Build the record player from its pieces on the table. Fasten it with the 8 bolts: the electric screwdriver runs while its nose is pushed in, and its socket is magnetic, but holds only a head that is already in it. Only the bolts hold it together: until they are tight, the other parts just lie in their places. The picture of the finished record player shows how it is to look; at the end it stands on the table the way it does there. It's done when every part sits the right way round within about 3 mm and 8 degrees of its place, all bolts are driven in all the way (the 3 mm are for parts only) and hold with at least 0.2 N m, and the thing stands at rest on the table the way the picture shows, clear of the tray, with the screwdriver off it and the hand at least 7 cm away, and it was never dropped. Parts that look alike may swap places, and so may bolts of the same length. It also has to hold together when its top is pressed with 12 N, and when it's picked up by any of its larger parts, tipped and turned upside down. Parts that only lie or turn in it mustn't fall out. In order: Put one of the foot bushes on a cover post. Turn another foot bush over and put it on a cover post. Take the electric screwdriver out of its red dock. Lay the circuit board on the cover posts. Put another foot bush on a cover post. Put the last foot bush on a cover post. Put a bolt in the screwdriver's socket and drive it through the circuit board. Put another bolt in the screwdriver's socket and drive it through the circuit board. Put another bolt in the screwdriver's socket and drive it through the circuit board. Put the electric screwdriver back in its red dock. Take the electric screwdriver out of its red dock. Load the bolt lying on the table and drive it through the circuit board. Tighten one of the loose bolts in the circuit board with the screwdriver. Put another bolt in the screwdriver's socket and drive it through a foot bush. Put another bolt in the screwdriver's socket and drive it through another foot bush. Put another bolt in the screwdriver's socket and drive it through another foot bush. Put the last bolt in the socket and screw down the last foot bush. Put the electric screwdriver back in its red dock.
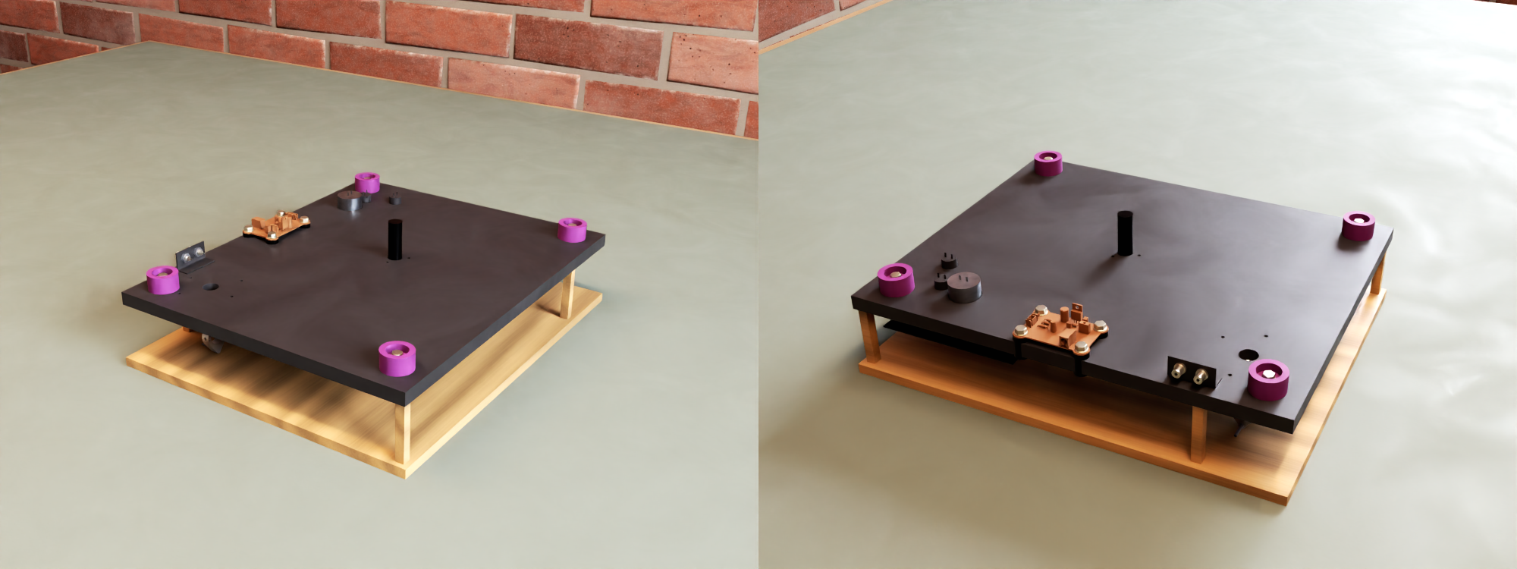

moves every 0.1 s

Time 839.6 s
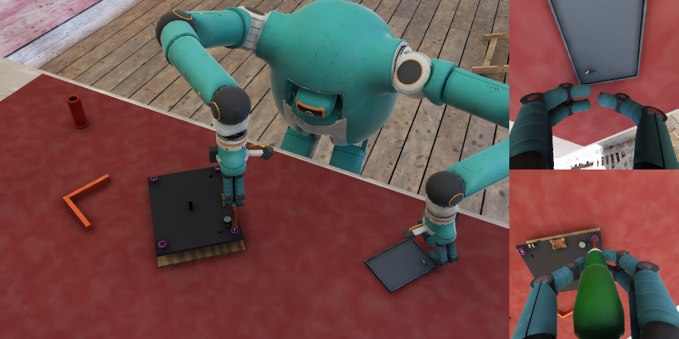C545 R488683412498600499511499401018t500482645i512519646m488516646e457624480 L606721400521598505476500597008t500513629i512488630m488488631e658651433

R500502500
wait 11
R500499500
R500497499
hold
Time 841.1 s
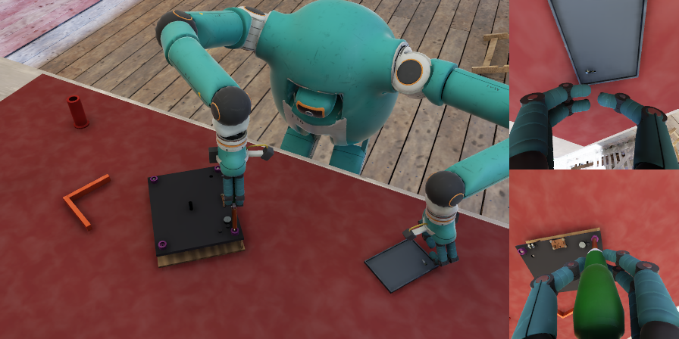C545 R488683412498600499511499401018t500482645i512519646m488516646e457624480 L606721400521598505476500597008t500513629i512488630m488488631e658651433

R500499499
R500501500e501498500
R500502500
hold
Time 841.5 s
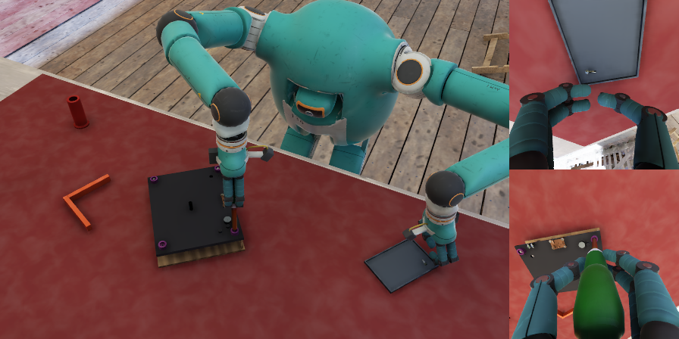C545 R488684412498600499511499401018t500482645i512519646m488516646e457624480 L606721400521598505476500597008t500513629i512488630m488488631e658651433

hold
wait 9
R501500500
R501502500
R501503500
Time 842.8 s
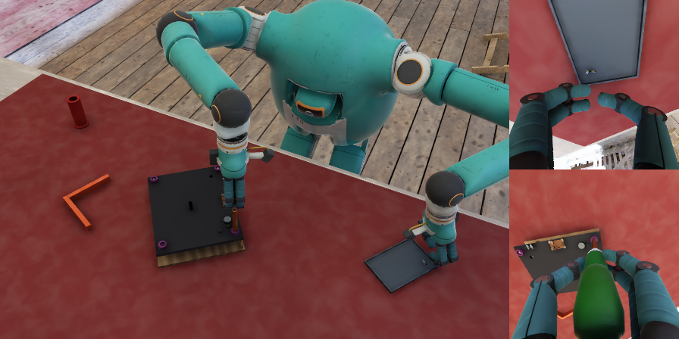C545 R488684411498600499511499401018t500482645i512519646m488516646e457624480 L606721400521598505476500597008t500513629i512488630m488488631e658651433

R500503500
R500502500
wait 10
R500500500
R499498501
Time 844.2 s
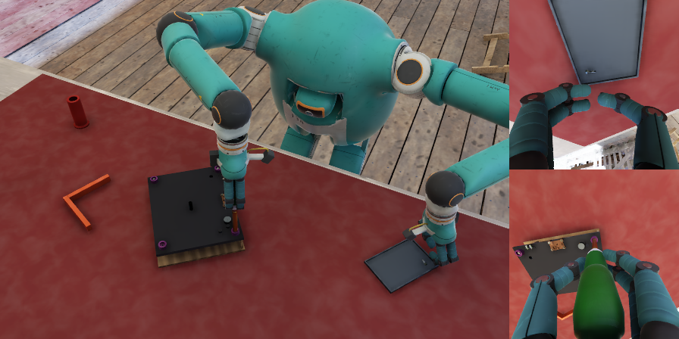C545 R488685412498600499511499401018t500482645i512519646m488516646e457625480 L606721400521598505476500597008t500513629i512488630m488488631e658651433

hold
R500500500i500479491
R501501500
hold
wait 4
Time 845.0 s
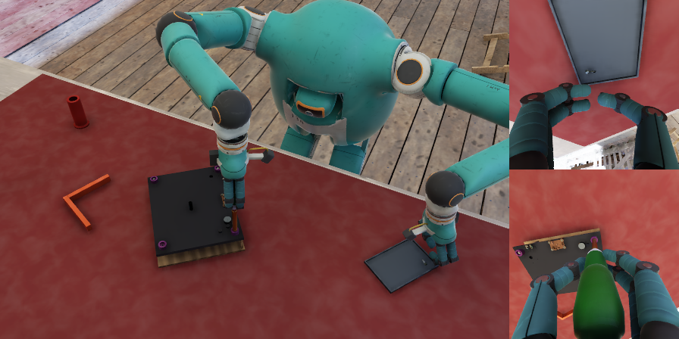C545 R488685412498600499511499401018t500482645i512519646m488516646e457625480 L606721400521598505476500597008t500513629i512488630m488488631e658651433

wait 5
R500499500
R501498500
R501498500500500499500
R501500500
hold
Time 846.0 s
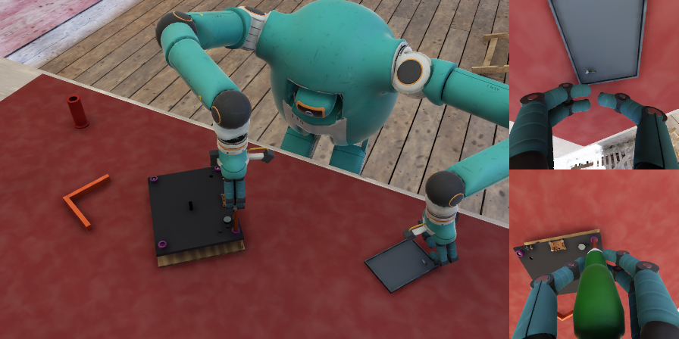C545 R489685412499600499511499401018t500482645i512519646m488516646e457625480 L606721400521598505476500597008t500513629i512488630m488488631e658651433

R500500501
hold
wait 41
R500499499
R499498499
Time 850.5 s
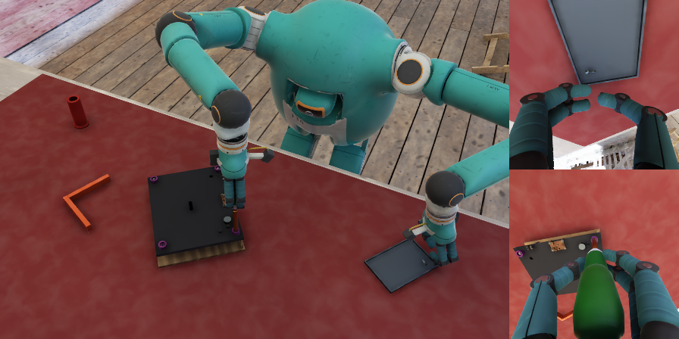C545 R488685412499600499511499401018t500482645i512519646m488516646e457625480 L606721400521598505476500597008t500513629i512488630m488488631e658651433

hold
R500500499
R500501499
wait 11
R499499500
